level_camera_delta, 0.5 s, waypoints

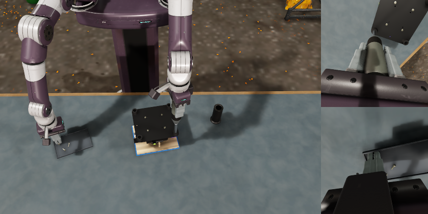R -434 1086 632, 0 100 0, 95 0 33, 1. L 51 836 606, 0 100 -2, -32 2 95, 35. Base. Camera 1101, 0 81 59, 100 1 0

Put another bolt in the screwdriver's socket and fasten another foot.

R500501500500500500499 L500504500500500500491 B500500500
